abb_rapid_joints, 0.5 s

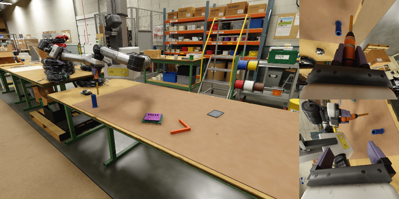R joints 124 78 -103 114 -21 78 6, 365 -280 425, -20 84 -50, 44 -38 -82, 92. L joints 95 16 -73 124 94 -90 5, 342 -47 310, 10 -27 -96, 96 -22 16, 31. Torso joints 262. Base. Camera 1393 707 537, -89 -29 -35, -30 96 -2
T_ROB_R: MoveAbsJ [124.3,77.6,-103.1,114.2,-21.0,77.9,6.2], vmax, fine, tool0;
T_ROB_R: g_MoveTo 92.2;
T_ROB_L: MoveAbsJ [94.7,15.8,-73.2,123.7,93.7,-89.7,5.1], vmax, fine, tool0;
T_ROB_L: g_MoveTo 30.6;
Set_torso [261.6];
Set_base [0.0,0.0,0.0];

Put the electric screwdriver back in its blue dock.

T_ROB_R: MoveAbsJ [124.2,77.5,-103.2,114.3,-21.0,77.7,6.2], vmax, fine, tool0;
T_ROB_L: MoveAbsJ [92.0,1.6,-73.1,113.9,98.4,-86.6,1.8], vmax, fine, tool0;
T_ROB_L: g_MoveTo 20.6;
